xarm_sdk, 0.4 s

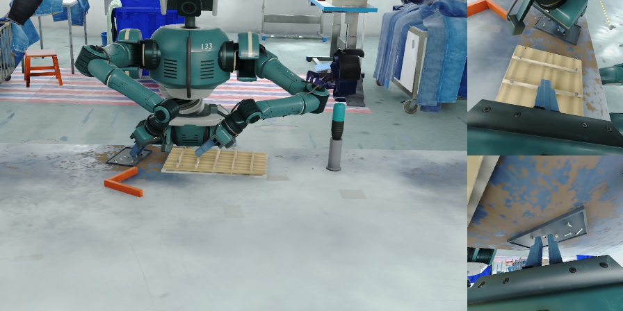R 405 -159 22, -38 -50 -77, 79 -61 0, 12. L 444 46 40, -8 -73 -68, -99 10 0, 0. Base. Camera 2244 73 705, -94 4 -35, 3 100 3
right.set_servo_cartesian([405.4, -158.7, 22.0, 180.0, 39.2, 52.6])
right.set_gripper_position(95)
left.set_servo_cartesian([444.0, 45.7, 40.0, 179.9, -47.1, -95.9])
left.set_gripper_position(0)
base.move(0.0, 0.0, 0.0)

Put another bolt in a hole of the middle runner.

right.set_servo_cartesian([405.5, -159.4, 16.7, 180.0, 39.2, 52.7])
left.set_servo_cartesian([444.1, 45.7, 37.0, 179.6, -46.8, -95.7])
